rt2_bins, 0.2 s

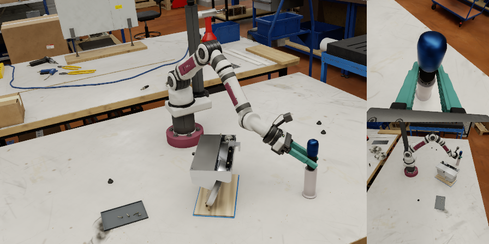R 588 224 135, 57 62 -54, 75 -67 1, 30. Camera 1382 -471 818, -85 29 -45, 37 92 -10

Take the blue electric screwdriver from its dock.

0 127 128 142 128 128 128 254
